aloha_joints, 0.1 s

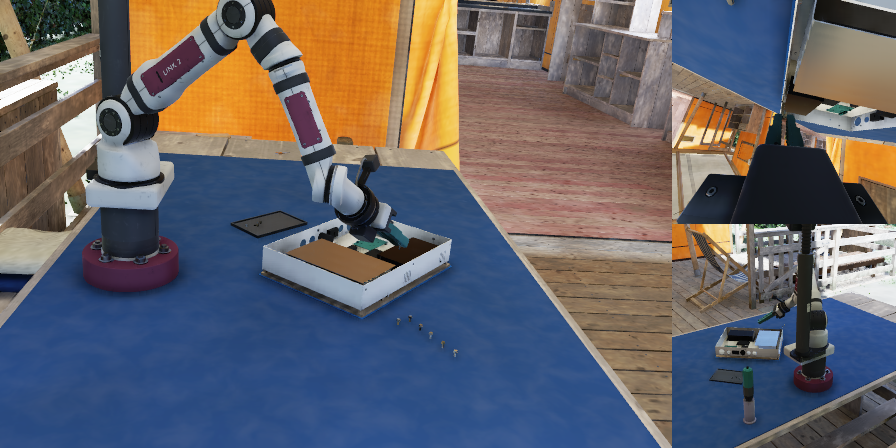R joints 28 45 108 71 59 10, 485 -40 108, 58 57 -58, -76 64 -13, 6. Camera 283 -1167 557, 7 93 -35, 100 -5 8
[0.485, 0.778, 1.877, 1.234, 1.037, 0.167, 0.08]

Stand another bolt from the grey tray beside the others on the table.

[0.608, 0.887, 1.824, 1.299, 1.145, 0.074, 0.05]
